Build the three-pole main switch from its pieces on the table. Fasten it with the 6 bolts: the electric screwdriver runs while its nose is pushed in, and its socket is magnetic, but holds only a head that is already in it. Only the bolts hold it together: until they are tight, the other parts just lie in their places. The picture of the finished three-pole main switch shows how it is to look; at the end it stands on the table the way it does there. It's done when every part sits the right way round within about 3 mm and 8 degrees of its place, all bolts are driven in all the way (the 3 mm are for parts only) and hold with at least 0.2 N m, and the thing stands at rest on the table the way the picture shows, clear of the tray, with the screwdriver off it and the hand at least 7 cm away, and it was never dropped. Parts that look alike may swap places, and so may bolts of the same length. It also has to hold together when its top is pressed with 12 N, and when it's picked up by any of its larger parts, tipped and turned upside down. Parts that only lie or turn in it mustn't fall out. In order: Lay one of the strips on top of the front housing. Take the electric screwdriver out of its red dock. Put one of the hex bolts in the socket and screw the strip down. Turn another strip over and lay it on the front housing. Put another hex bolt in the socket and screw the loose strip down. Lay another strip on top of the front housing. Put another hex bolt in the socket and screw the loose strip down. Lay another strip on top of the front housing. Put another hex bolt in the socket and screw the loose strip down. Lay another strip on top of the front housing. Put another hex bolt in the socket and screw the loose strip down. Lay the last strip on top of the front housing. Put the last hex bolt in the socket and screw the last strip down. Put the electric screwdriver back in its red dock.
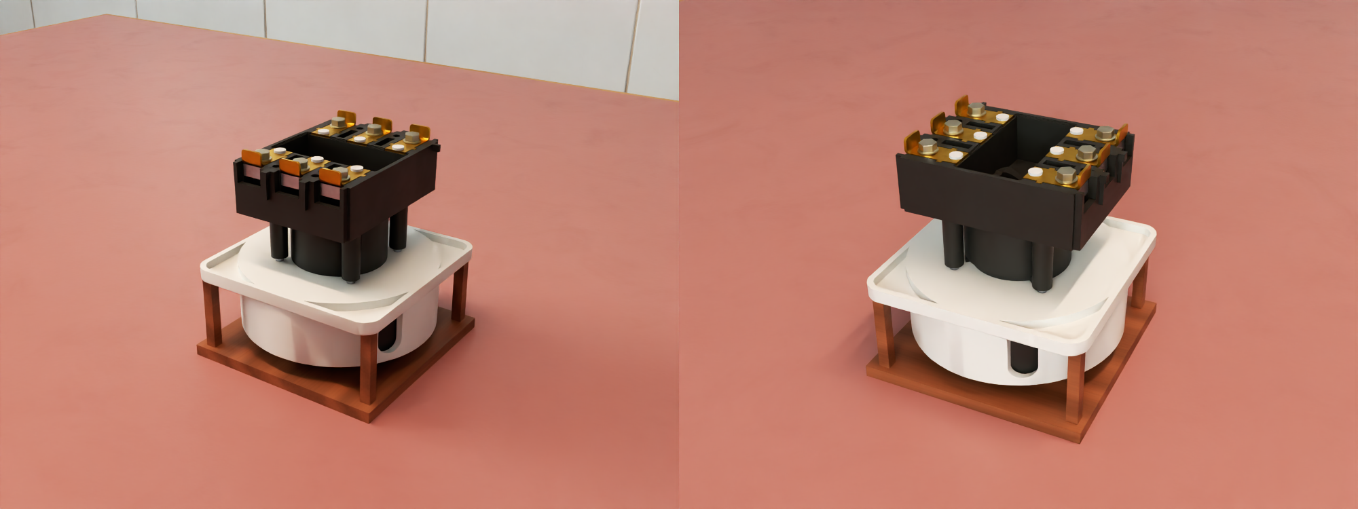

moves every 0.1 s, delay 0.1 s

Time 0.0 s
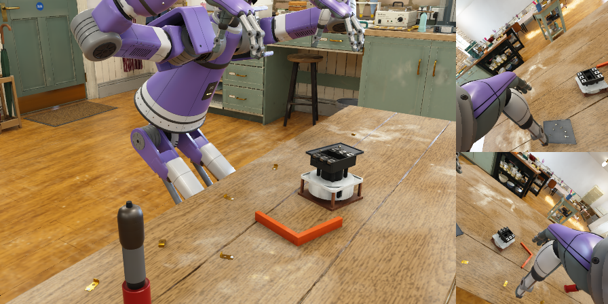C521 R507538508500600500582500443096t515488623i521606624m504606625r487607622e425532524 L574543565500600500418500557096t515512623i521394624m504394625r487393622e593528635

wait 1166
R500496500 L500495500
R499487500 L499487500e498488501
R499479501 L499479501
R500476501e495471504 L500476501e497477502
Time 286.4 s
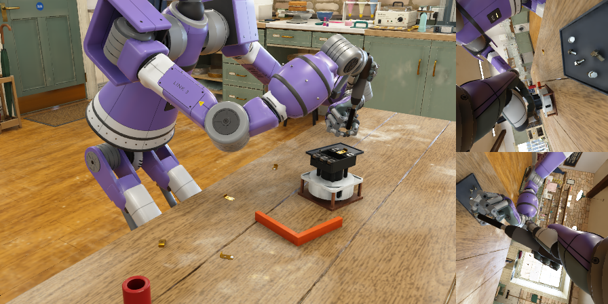C521 R598561539588541523477493597000t564596579i521538583m506533575r489531569e502576486 L583600544515541410598507520000t518459606i519446607m507455563r490456556e547584639

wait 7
Li504518485
hold
R499499499500502501500 L499500499498498498500
R499500498499504501500e498499495 L499499499497495497500
R499500498499507502500e497497492 L499498499496493497500
R499499498499507502500e497496490 L500497499495493496500
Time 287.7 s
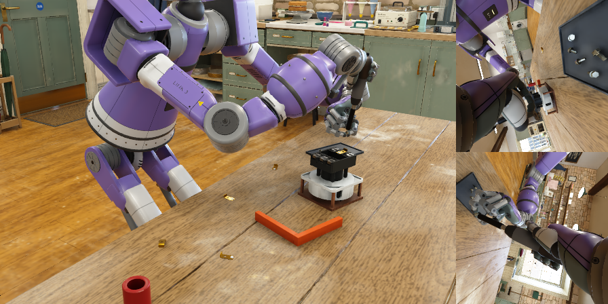C521 R598562539589542520482493598000t564596579i521538583m506533575r489531569e502576485 L583600544521538410597504524000t518459606i519446607m507455563r490456556e545585641

R500499499499506501500r500502495e497495491 L500498499496494496500
R500500499500504501500 L499499499497496498500
L500499500498498499500
hold
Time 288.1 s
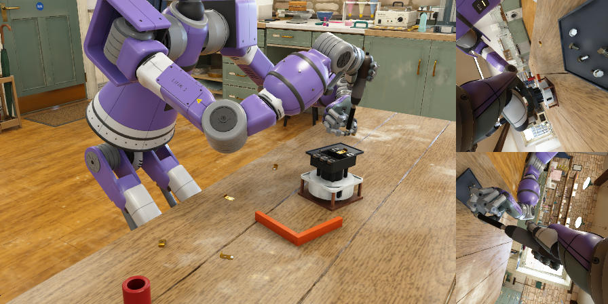C521 R598561538589543512489494599000t564596579i521538583m506533575r489530569e501574482 L583599544529532410595502531000t518459606i519446607m507455563r490456556e541587643

hold
hold
hold
Rr499502495
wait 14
L499499499498499499500
L499498499496498499500
L499497499494498498500
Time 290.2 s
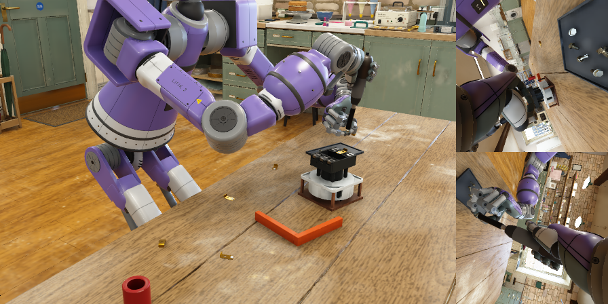C521 R598561538589543513489493599000t564596579i521538583m506533575r489530569e501574482 L583599544530530410595502532000t518459606i519446607m507455563r490456556e540587643

L499498500492499497500
L500498500493500498500
L500499500497500499500
hold
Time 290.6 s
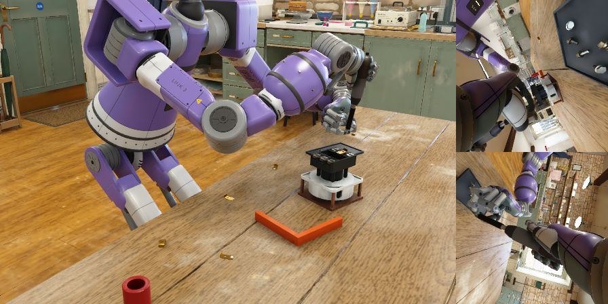C521 R598561538589543513489493599000t564596579i521538583m506533575r489530569e501574482 L583598543532521408594502533000t518459606i519446607m507455563r490456556e537590642

L500499499
L501499499
L501499499502500501500
L500500499504503502500
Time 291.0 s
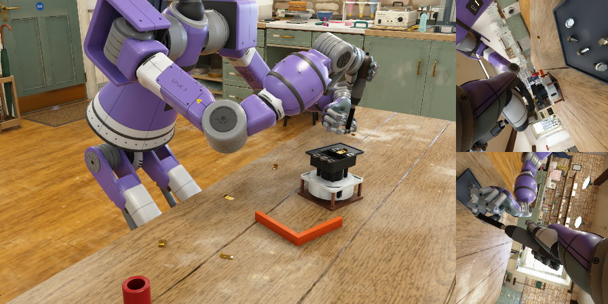C521 R598561538589543513489493599000t564596579i521538583m506533575r489530569e501574482 L583597543532520408594501533000t518459606i519446607m507455563r490456556e537591642

L500499500507507503500
L501499500508507504500
L501499501509506504500
Ri500501497m500502499r500502499 L500500501507500502500
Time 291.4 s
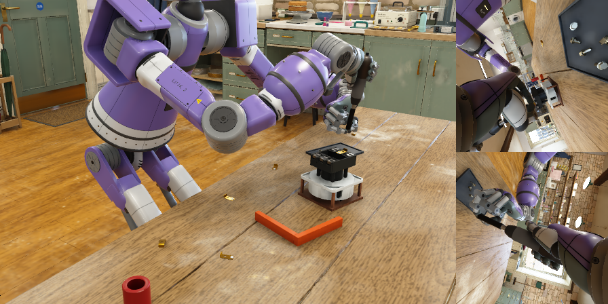C521 R598562538589543512489494599000t564596579i521538583m506533575r489530569e501574482 L583597543525529408596503527000t518459606i519446607m507455563r490456556e542587641

L499500500505492500500e497492512
R499499500r500502499 L498500500503487498500
Ri500500497r500502499 L499499500502487497500
L500499500500494499500
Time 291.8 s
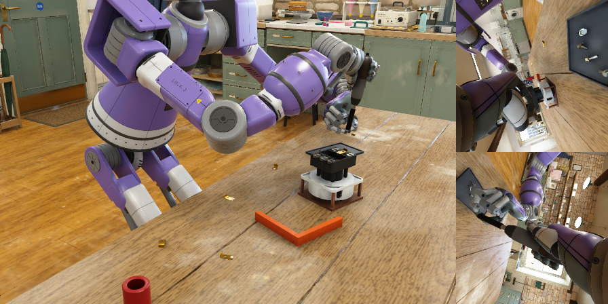C521 R598562538589543512489494599000t565596579i521538583m506534577r489531570e501575482 L583597543532537413594501535000t518459606i519446607m507455563r490456556e542584645

L500499500499505501500
Ri500498495m500501492r499501492 L501500500499508502500
hold
hold
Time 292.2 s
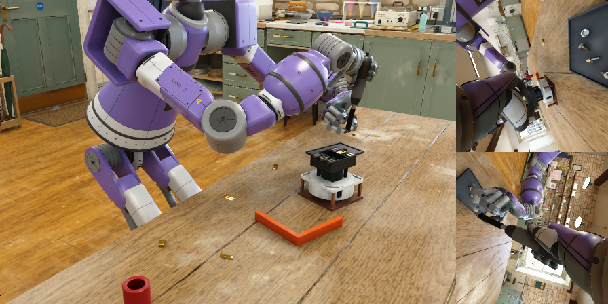C521 R598561538589543512489494599000t565596579i521538583m506533576r489531570e501574482 L583597543531537412594502534000t518459606i519446607m507455563r490456556e542584645

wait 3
Ri500500497m500502495r500502496
hold
Ri500500498
Rm500502496
hold
hold
